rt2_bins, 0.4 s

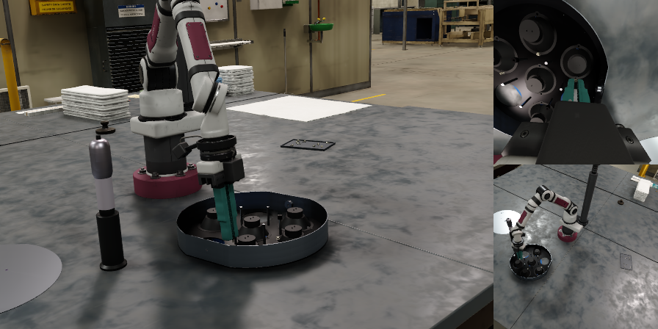R 424 -148 45, 11 2 -99, 21 -98 0, 6. Camera 1169 -741 435, -73 63 -27, 66 75 -5

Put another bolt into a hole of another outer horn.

0 126 128 118 128 128 128 241
